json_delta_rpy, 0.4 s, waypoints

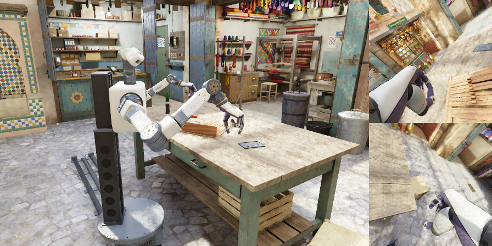R 561 -460 253, 0 0 -100, 97 -26 0, 21, tips 15 22 125, 15 72 125, 7 43 75, -10 40 66, -21 39 59. L 479 462 252, 42 -7 -90, -89 16 -43, 0, tips 18 -40 106, 20 -51 108, 7 -44 64, -10 -42 57, -21 -41 52. Base. Camera 257 -1526 609, 7 96 -28, 100 -8 -1

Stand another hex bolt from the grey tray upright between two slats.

{"right": {"position": {"x": 0.6, "y": 0.1, "z": -0.5}, "rotation": {"roll": 0.1, "pitch": -0.2, "yaw": 0.0}, "thumb": {"thumb_x": 0.1, "thumb_y": -0.1, "thumb_z": 0.0}, "index": {"index_x": 0.0, "index_y": -0.1, "index_z": 0.0}, "middle": {"middle_x": 0.0, "middle_y": 0.0, "middle_z": 0.1}, "ring": {"ring_x": 0.0, "ring_y": 0.1, "ring_z": 0.3}, "little": {"little_x": -0.1, "little_y": 0.1, "little_z": 0.0}}, "left": {"position": {"x": 0.7, "y": -0.1, "z": -0.3}, "rotation": {"roll": 0.1, "pitch": 0.2, "yaw": 0.0}, "thumb": {"thumb_x": 0.9, "thumb_y": -3.6, "thumb_z": -2.1}, "index": {"index_x": 0.2, "index_y": 3.8, "index_z": -2.6}, "middle": {"middle_x": 0.0, "middle_y": 0.0, "middle_z": 0.4}, "ring": {"ring_x": 0.3, "ring_y": 0.1, "ring_z": -0.1}, "little": {"little_x": 0.8, "little_y": 0.9, "little_z": 0.9}}, "base": {"forward": -21.9, "left": 42.7, "turn_left": 14.1}}
